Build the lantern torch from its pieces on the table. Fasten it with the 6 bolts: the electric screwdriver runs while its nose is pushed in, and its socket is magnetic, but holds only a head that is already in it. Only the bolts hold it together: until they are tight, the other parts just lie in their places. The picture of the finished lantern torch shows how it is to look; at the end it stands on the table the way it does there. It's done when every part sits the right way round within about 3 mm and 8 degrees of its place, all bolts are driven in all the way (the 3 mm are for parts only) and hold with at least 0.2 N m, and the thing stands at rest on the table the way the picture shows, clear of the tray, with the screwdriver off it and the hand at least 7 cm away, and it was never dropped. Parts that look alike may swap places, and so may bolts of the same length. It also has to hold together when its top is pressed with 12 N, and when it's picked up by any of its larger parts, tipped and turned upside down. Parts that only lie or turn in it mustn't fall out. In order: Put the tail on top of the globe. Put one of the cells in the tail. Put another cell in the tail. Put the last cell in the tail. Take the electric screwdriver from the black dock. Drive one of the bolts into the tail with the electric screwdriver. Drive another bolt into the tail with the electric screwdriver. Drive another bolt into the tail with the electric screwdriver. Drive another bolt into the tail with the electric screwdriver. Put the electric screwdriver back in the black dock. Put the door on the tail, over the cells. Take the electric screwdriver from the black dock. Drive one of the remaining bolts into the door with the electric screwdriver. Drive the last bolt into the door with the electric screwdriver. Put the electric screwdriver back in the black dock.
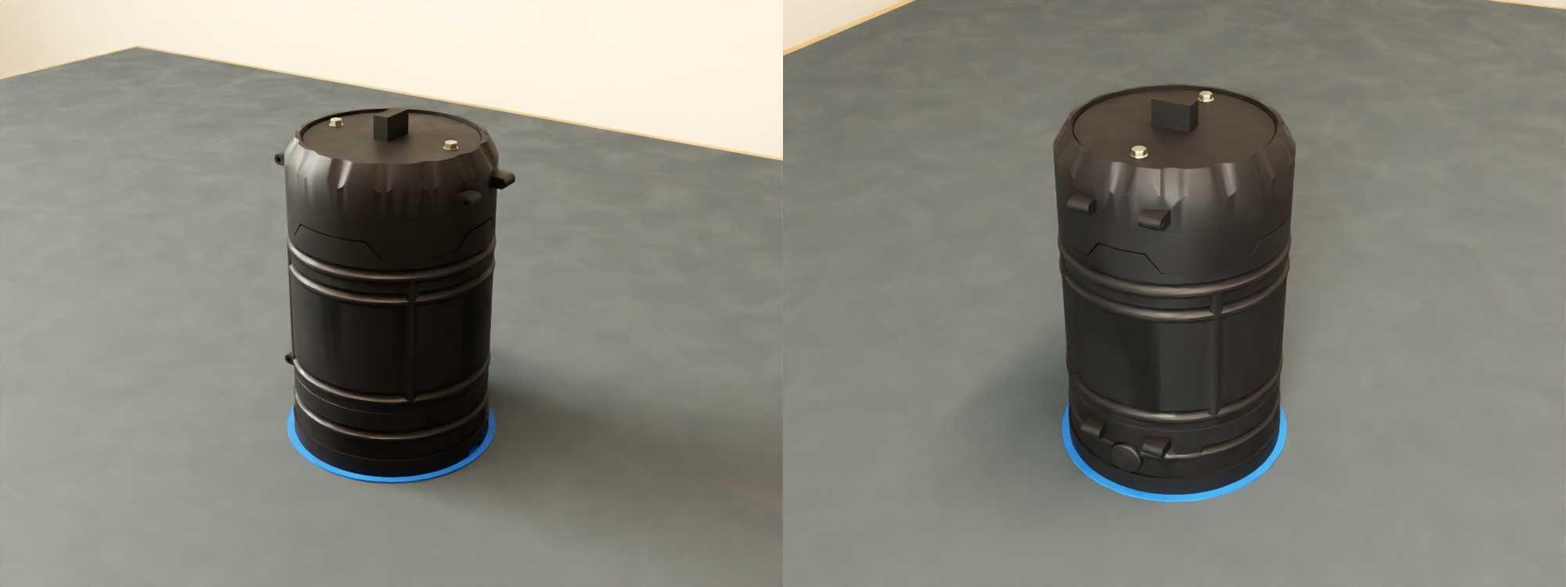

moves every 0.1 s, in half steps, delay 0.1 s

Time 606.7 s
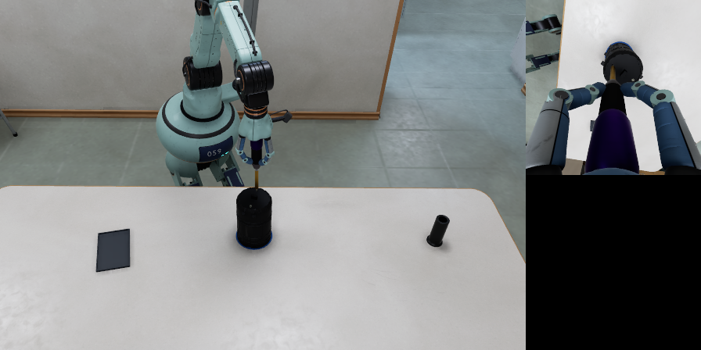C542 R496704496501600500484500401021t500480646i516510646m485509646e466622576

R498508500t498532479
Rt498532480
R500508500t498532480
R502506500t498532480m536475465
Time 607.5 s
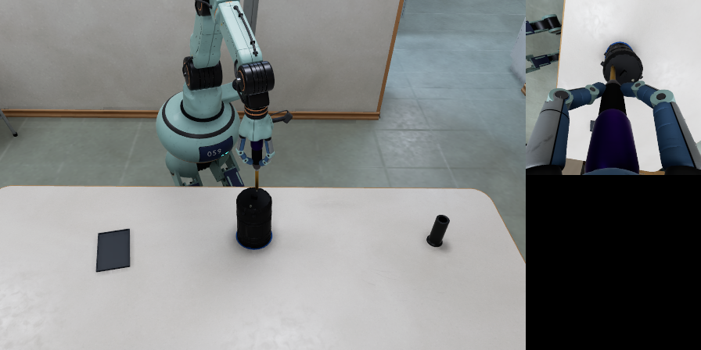C542 R496704496501600500484500401021t500481646i516510646m485510646e466622576

R498508504t498532479
Rt498532479i467478472
R498508500t498532479
R498508498t498532479
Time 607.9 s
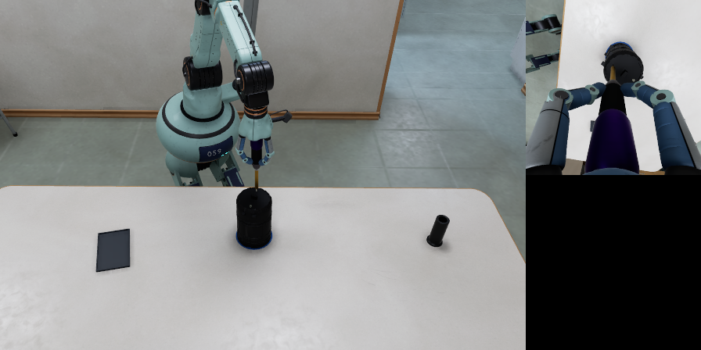C542 R496704497501600500484500401021t500481646i516510646m485510646e466621576

R498508498t498531480m536475466
Rt498532480m536475465
Rt498532480
Rt498532480
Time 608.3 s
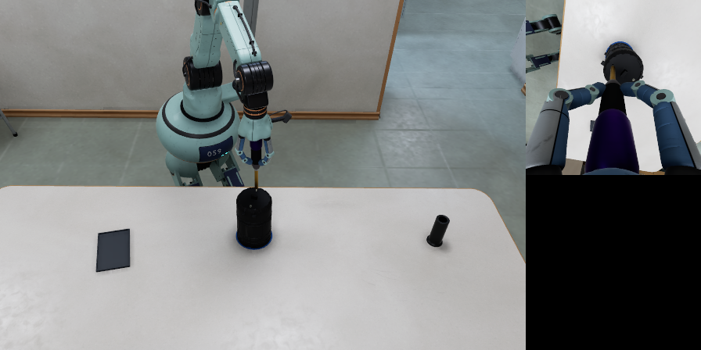C542 R496704497501600500484500401021t500480646i516509646m485510646e466622576

Rt498532480
Rt498532480i466479472m535475466
Rt498532480
R500508498t498532480
